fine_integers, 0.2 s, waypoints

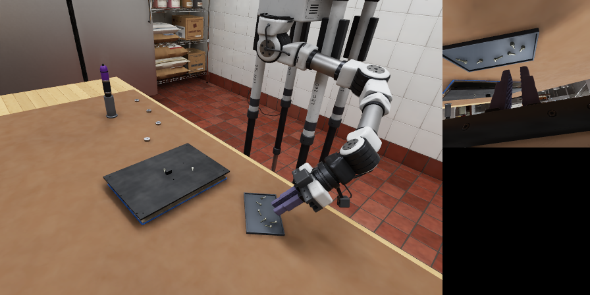R 646 391 59, 55 -45 -71, 63 78 0, 14. Base. Camera 1101 641 529, -59 -61 -52, -74 67 6
64561,39149,5892,7955,22462,-3323,1410,0,0,0

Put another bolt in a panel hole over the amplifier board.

64444,39483,3294,7903,22491,-3239,1410,1,-2,1
